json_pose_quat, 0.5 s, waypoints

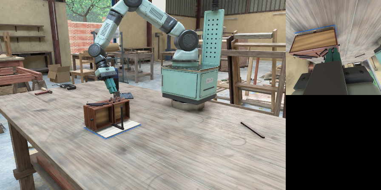R 421 -167 141, -1 54 -84, -100 -2 0, 6. Camera 1030 668 389, -68 -69 -26, -71 70 -1
{"arm": {"position": [0.421, -0.167, 0.141], "rotation": [0.198, -0.687, 0.671, 0.199], "gripper": 0.006}}

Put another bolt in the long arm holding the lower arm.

{"arm": {"position": [0.421, -0.158, 0.135], "gripper": 0.004}}
